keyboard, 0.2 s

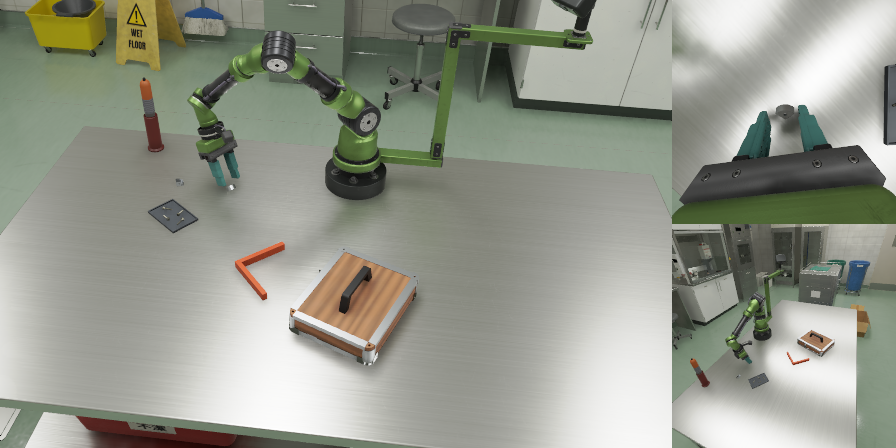R -265 1059 1455, 27 94 -23, -65 0 -76, 40. Camera 1092, 2 64 77, 100 -3 0

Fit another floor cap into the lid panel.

> a1 f3 s1 e2
